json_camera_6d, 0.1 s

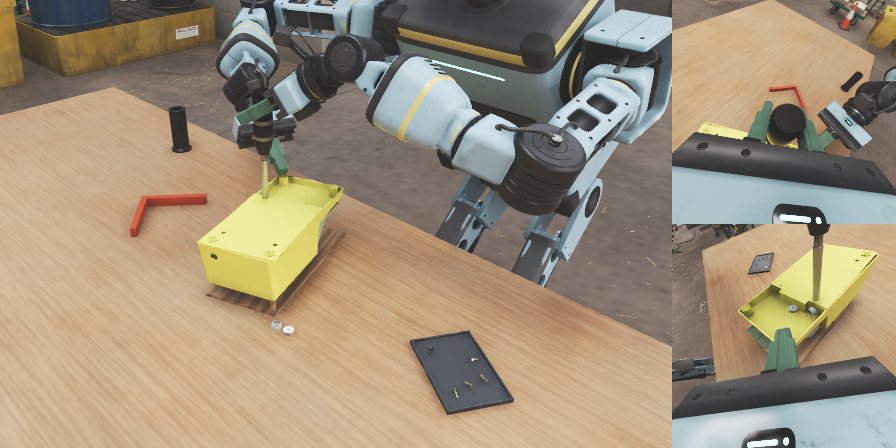R -102 -106 1224, 38 82 -44, -90 21 -39, 0. L -139 -182 1076, -80 29 52, 34 -49 80, 32. Base. Camera 656, 0 -86 -51
{"right": {"position": [-0.102, -0.106, 1.224], "rotation": [0.225, -0.536, -0.814, -0.899, 0.207, -0.385], "gripper": 0.000}, "left": {"position": [-0.139, -0.182, 1.076], "rotation": [-0.485, -0.823, -0.295, 0.342, -0.489, 0.802], "gripper": 0.032}, "base": [0.000, 0.000, 0.000]}

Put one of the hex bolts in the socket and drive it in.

{"right": {"position": [-0.103, -0.094, 1.232], "rotation": [0.227, -0.508, -0.831, -0.898, 0.221, -0.381], "gripper": 0.000}, "left": {"position": [-0.139, -0.179, 1.078], "rotation": [-0.478, -0.828, -0.293, 0.342, -0.483, 0.806], "gripper": 0.001}, "base": [0.000, 0.000, 0.000]}
